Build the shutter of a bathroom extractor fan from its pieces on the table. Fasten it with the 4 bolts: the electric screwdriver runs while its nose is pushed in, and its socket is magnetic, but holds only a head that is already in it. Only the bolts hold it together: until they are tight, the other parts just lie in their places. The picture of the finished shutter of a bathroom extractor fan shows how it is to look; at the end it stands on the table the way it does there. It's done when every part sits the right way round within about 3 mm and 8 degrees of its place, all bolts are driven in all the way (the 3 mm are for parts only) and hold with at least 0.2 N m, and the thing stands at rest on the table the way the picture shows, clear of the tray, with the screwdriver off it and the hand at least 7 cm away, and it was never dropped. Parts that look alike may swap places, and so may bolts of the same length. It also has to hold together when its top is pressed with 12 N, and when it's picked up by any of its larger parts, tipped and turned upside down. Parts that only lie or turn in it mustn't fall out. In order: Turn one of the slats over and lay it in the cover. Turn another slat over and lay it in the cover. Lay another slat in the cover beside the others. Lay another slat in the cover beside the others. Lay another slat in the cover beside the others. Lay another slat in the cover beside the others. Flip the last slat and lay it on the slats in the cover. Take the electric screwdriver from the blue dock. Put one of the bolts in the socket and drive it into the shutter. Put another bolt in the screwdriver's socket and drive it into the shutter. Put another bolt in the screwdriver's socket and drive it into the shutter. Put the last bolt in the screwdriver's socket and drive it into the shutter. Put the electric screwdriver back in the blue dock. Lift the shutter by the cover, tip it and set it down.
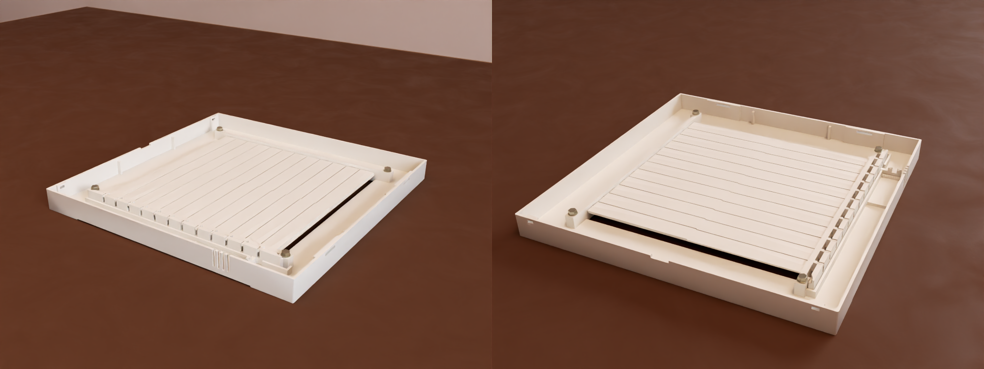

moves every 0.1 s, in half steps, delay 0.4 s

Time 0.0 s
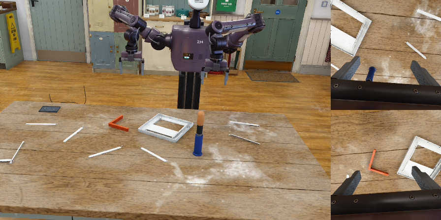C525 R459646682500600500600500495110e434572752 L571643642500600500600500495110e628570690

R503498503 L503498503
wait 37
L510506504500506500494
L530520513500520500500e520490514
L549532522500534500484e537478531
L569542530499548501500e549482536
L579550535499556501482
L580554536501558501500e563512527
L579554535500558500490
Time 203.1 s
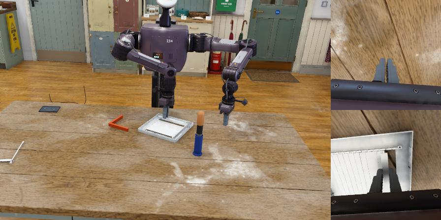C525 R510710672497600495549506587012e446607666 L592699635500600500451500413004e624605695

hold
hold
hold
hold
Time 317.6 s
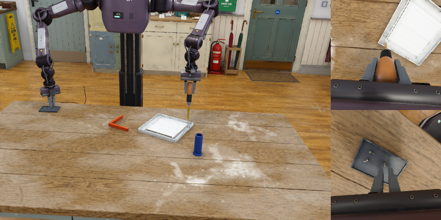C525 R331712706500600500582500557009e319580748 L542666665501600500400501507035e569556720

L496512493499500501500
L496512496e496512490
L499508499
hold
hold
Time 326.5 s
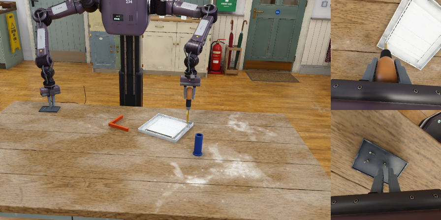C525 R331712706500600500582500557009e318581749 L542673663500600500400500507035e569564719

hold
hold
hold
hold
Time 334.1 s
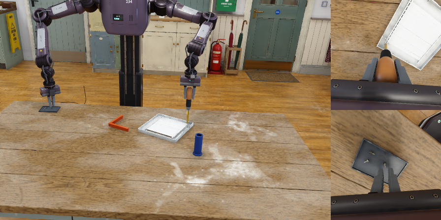C525 R331712706500600500582500557009e318581749 L542673663500600500400500507035e569575725

hold
hold
hold
hold
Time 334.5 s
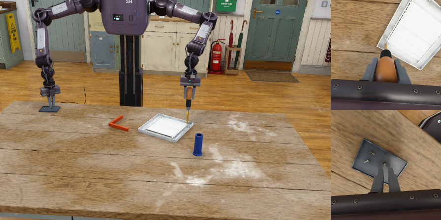C525 R331712706500600500582500557009e318581749 L542673663500600500400500507035e569575725

hold
hold
hold
Le499516504
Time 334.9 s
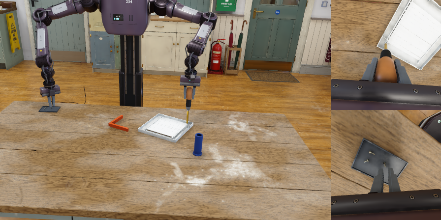C525 R331712706500600500582500557009e318581749 L542673663500600500400500507035e569575725

hold
hold
hold
hold
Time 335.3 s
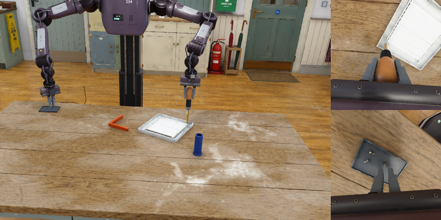C525 R331712706500600500582500557009e318581749 L542673663500600500400500507035e569575725

hold
hold
hold
hold
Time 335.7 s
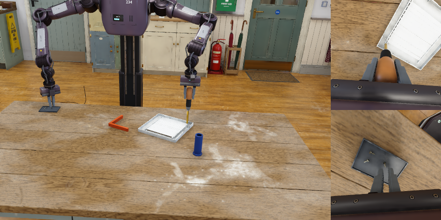C525 R331712706500600500582500557009e318581749 L542673663500600500400500507035e569577726

hold
hold
hold
hold
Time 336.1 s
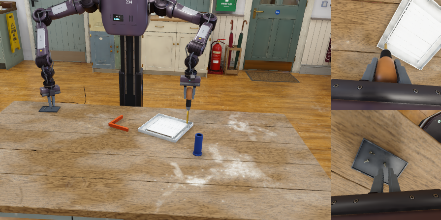C525 R331712706500600500582500557009e318582749 L542673663500600500400500507035e569577726

hold
hold
hold
hold
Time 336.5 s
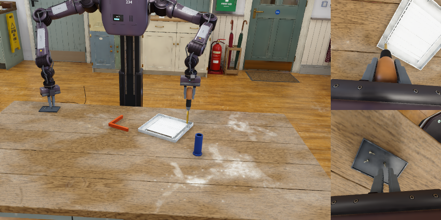C525 R331712706500600500582500557009e318582749 L542673663500600500400500507035e569577726

hold
hold
hold
hold
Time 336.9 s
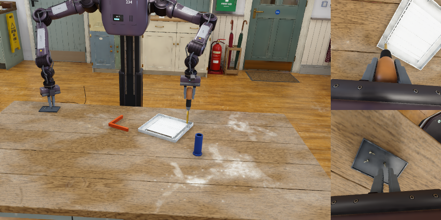C525 R331712706500600500582500557009e318582749 L542673663500600500400500507035e569577726

hold
hold
hold
hold
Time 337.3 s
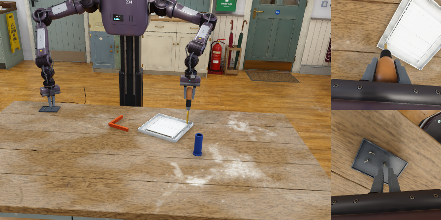C525 R331712706500600500582500557009e318582749 L542673663500600500400500507035e569577726

hold
hold
hold
hold
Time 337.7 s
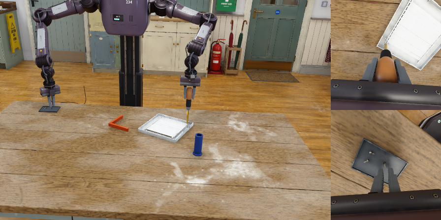C525 R331712706500600500582500557009e318582749 L542673663500600500400500507035e569577726

hold
hold
hold
hold
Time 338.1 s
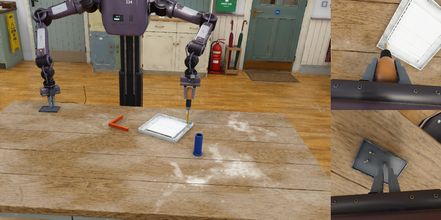C525 R331712706500600500582500557009e318582749 L542673663500600500400500507035e569577726

hold
hold
hold
hold
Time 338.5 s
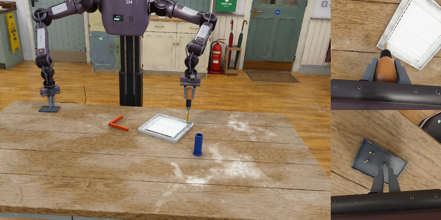C525 R331712706500600500582500557009e318582749 L542673663500600500400500507035e569577726

hold
hold
hold
hold
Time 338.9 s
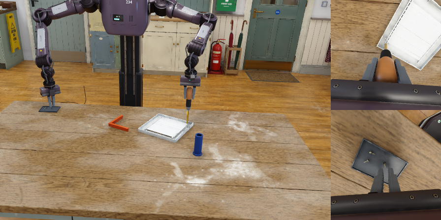C525 R331712706500600500582500557009e318582749 L542673663500600500400500507035e569577726

hold
hold
hold
hold
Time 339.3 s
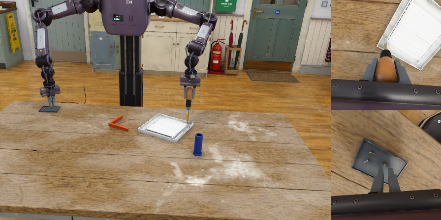C525 R331712706500600500582500557009e318582749 L542673663500600500400500507035e569577726

hold
hold
hold
hold
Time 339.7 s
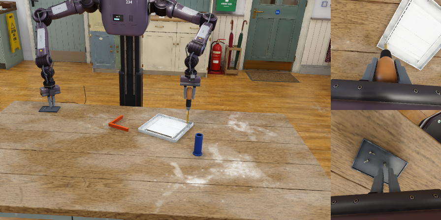C525 R331712706500600500582500557009e318582749 L542673663500600500400500507035e569577726

hold
hold
hold
hold
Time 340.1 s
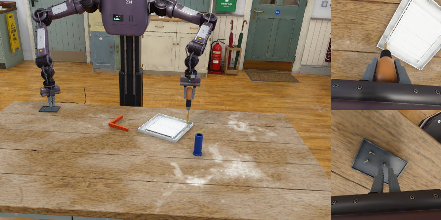C525 R331712706500600500582500557009e318582749 L542673663500600500400500507035e569577726

hold
hold
hold
hold
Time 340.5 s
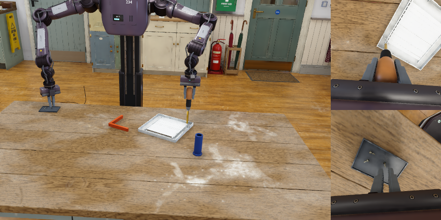C525 R331712706500600500582500557009e318582749 L542673663500600500400500507035e569577726

hold
hold
hold
hold
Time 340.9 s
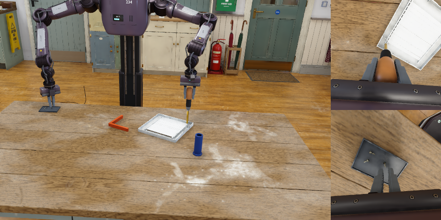C525 R331712706500600500582500557009e318582749 L542673663500600500400500507035e569577726

hold
hold
hold
hold
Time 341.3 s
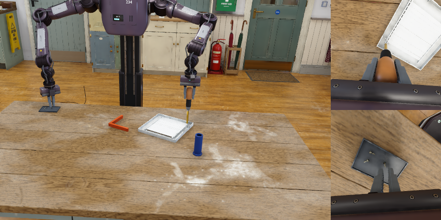C525 R331712706500600500582500557009e318582749 L542673663500600500400500507035e569577726

hold
hold
hold
L500508506
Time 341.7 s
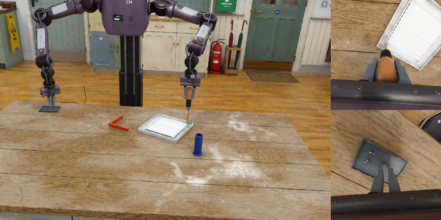C525 R331712706500600500582500557009e318582749 L542673663500600500400500507035e569577726

L501506507
L501502507
L500500508
L500500506
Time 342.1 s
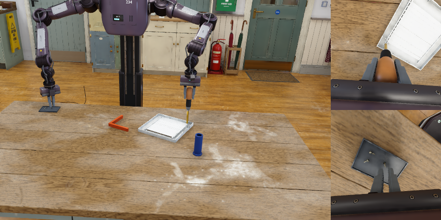C525 R331712706500600500582500557009e318582749 L542673663500600500400500507035e569577726

L499502507
hold
L499504504
hold
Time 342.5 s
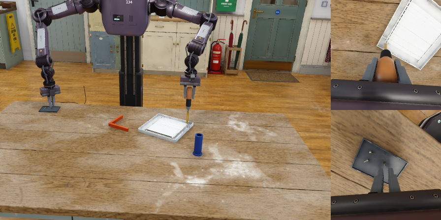C525 R331712706500600500582500557009e318581749 L542673663500600499400500507035e570576726

L500504503
L501504504
hold
L503502506
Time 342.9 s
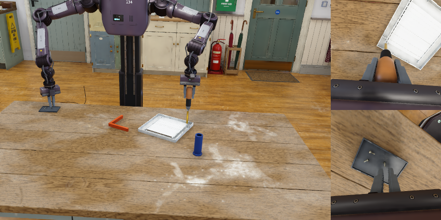C525 R331712706500600500582500557009e318581749 L542673663500600499400500507035e570576727

L501504507
hold
hold
hold
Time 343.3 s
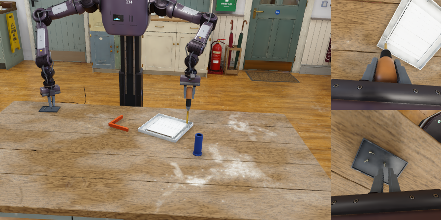C525 R331712706500600500582500557009e318581749 L542673663500600499400500507035e570576726

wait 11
L500508506
L500510506
L500510506
L500512506
L500512506
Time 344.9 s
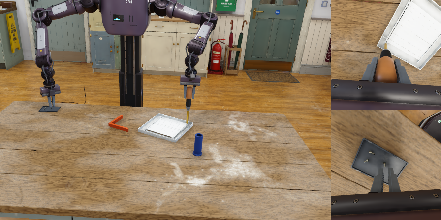C525 R331712706500600500582500557009e318581749 L542673663500600499400500507035e570576727

L501512504
hold
L500514506
hold
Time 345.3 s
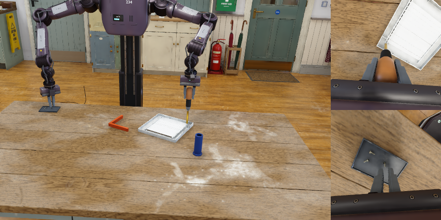C525 R331712706500600500582500557009e318581749 L542674663500600499400500507035e569576726

L501516507
hold
hold
hold
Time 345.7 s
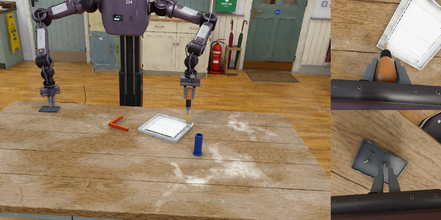C525 R331712706500600500582500557009e318582749 L542674663500600499400500507035e569576726

hold
hold
hold
hold
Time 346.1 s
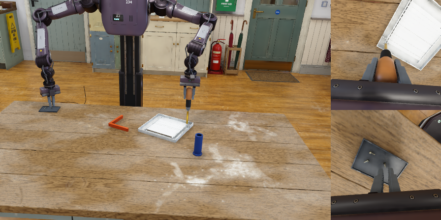C525 R331712706500600500582500557009e318582749 L542674663500600499400500507035e569577726

hold
L500516506
hold
hold
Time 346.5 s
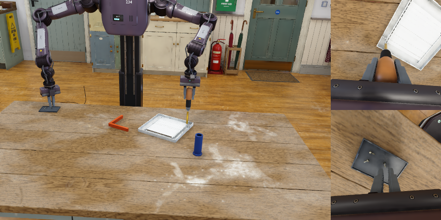C525 R331712706500600500582500557009e318582749 L542674663500600499400500507035e569577726

hold
L503514506
hold
Le494520506
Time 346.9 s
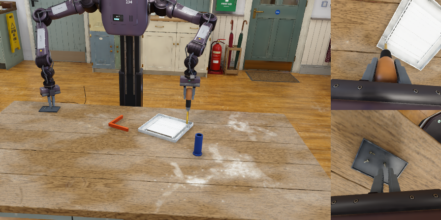C525 R331712706500600500582500557009e318582749 L542674663500600499400500507035e569577726

hold
hold
hold
hold
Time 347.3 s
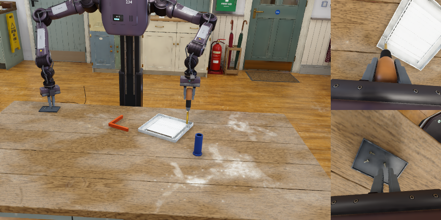C525 R331712706500600500582500557009e318582749 L542674663500600499400500507035e569577726

hold
hold
hold
hold
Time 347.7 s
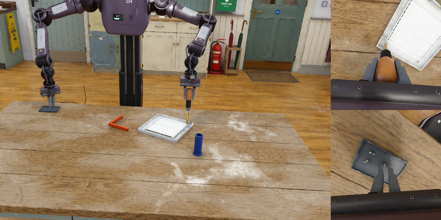C525 R331712706500600500582500557009e318581749 L542675663500600499400500507035e569579727

hold
hold
hold
hold
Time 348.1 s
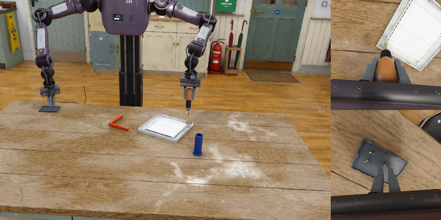C525 R331712706500600500582500557009e318581749 L542675663500600499400500506035e569579727

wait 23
L500512506
hold
hold
hold
hold
hold
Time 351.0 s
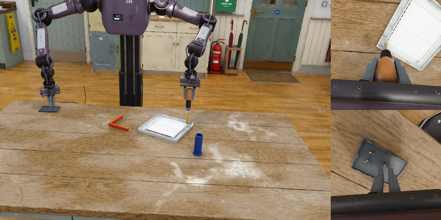C525 R331712706500600500582500557009e318581749 L542675663500600499400500507035e569579727

hold
L501510507
hold
L500512506
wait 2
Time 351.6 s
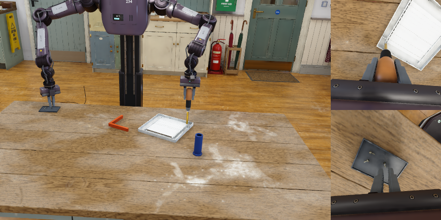C525 R331712706500600500582500557009e318581749 L542675663500600499400500507035e569579727

hold
hold
hold
hold
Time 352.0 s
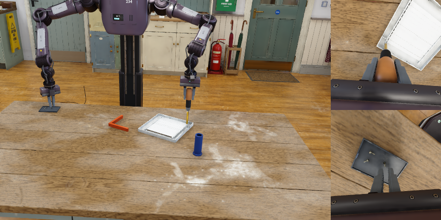C525 R331712706500600500582500557009e318581749 L542675663500600499400500507035e569579727

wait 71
L501504507
L501494507
L499494510497500500500
L493500518492500494500
L487502527486500491500
L484504532482500490500
L483506534480500489500
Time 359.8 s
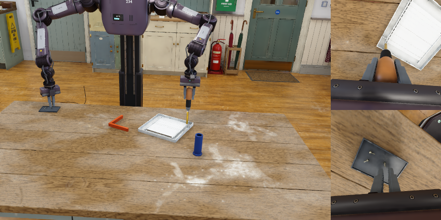C525 R331712706500600500582500557009e318581749 L542674663500600499400500507035e569578727

L481510532482502487500
L481512532482500487500
L483514531480500489500
L484514530482500490500
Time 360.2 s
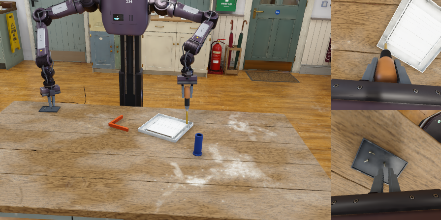C525 R331711706500600500582500557009e318581749 L539674668507599487400507506035e572573733

L486514528485500490500
L490494521
L493464513506500503500
L475446500510500507500
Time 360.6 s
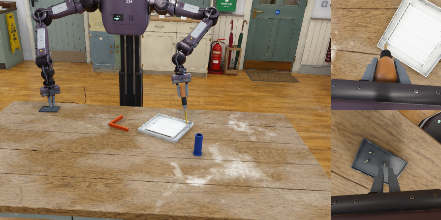C525 R331712706500600500582500557009e318581749 L535676675518594470402520504035e574570738

L448444495511500506500
L425456492511500506500
L410470488508500506500
L417482489506500503500
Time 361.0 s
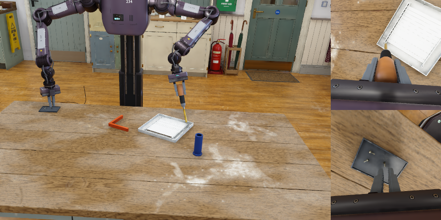C525 R331711706500600500582500557009e318581749 L532674679521591464403523503035e574568739

L438486491504500501500e460554439
L451488493503500503500e468514436
L453490495503500503500e472482426
L451490495504500501500e467466418
